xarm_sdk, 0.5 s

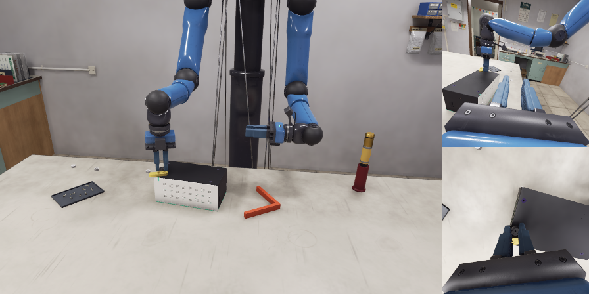R 606 -250 114, 1 0 -100, -30 95 -1, 17. L 451 35 202, 0 -100 1, -100 0 0, 27. Base. Camera 1563 54 609, -91 -10 -39, -11 99 1
right.set_servo_cartesian([605.7, -250.3, 113.9, -179.6, 0.7, -162.7])
right.set_gripper_position(153)
left.set_servo_cartesian([451.1, 34.8, 202.1, -25.2, -89.6, 115.0])
left.set_gripper_position(248)
base.move(0.0, 0.0, 0.0)

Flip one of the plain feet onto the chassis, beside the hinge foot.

right.set_servo_cartesian([605.5, -250.4, 108.6, -179.6, 0.7, -162.7])
right.set_gripper_position(100)
base.move(0.1, 0.1, 0.0)
